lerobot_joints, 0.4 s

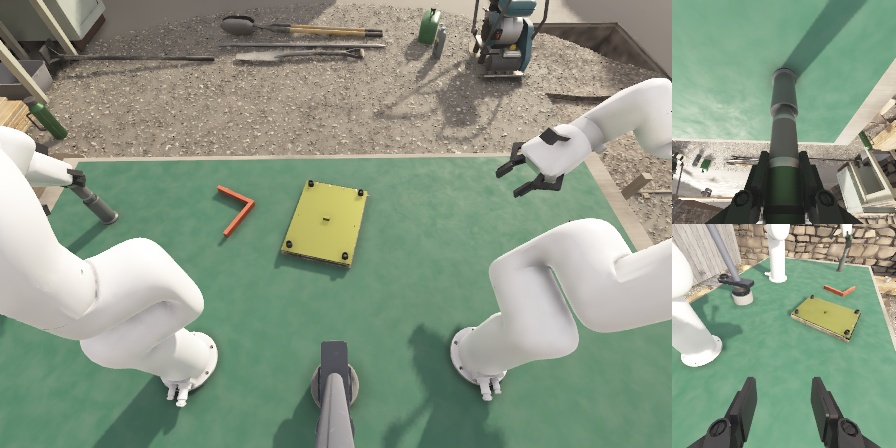R joints -87 28 59 110 16 100 -136, 400 -420 220, -31 80 -51, 93 37 0, 55. L joints -36 1 -7 132 37 30 111, 457 654 175, 46 2 -89, -5 100 0, 30. Camera -90 -1 795, 55 -1 -84, -2 -100 0
{"right_j1.pos": -87.2, "right_j2.pos": 27.6, "right_j3.pos": 59.2, "right_j4.pos": 109.8, "right_j5.pos": 16.2, "right_j6.pos": 99.9, "right_j7.pos": -136.3, "right_grip.pos": 62, "left_j1.pos": -35.9, "left_j2.pos": 1.0, "left_j3.pos": -7.1, "left_j4.pos": 132.3, "left_j5.pos": 36.6, "left_j6.pos": 30.2, "left_j7.pos": 110.6, "left_grip.pos": 33}

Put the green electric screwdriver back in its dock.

{"right_j1.pos": -87.2, "right_j2.pos": 27.6, "right_j3.pos": 59.2, "right_j4.pos": 109.8, "right_j5.pos": 16.2, "right_j6.pos": 99.9, "right_j7.pos": -136.3, "right_grip.pos": 62, "left_j1.pos": -35.9, "left_j2.pos": 1.2, "left_j3.pos": -7.1, "left_j4.pos": 132.4, "left_j5.pos": 36.0, "left_j6.pos": 30.2, "left_j7.pos": 111.1, "left_grip.pos": 62}
